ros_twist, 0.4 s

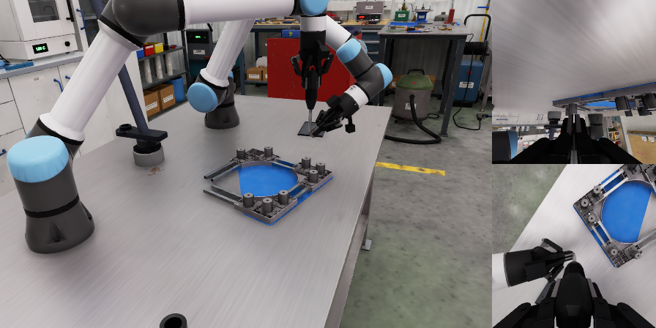R 494 229 1012, 0 1 -100, -79 -61 -1, 34. L 513 244 843, -62 -53 -58, 65 -76 0, 2. Camera 791 -895 1283, -39 81 -43, 91 41 -4

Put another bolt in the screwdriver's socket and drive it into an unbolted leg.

right_twist: {linear: {x: -0.001, y: 0.000, z: -0.002}, angular: {x: 0.00, y: 0.00, z: 0.10}}
right_gripper: {position: 0.025}
left_twist: {linear: {x: 0.000, y: 0.000, z: 0.000}, angular: {x: 0.00, y: 0.00, z: 0.00}}
left_gripper: {position: 0.000}
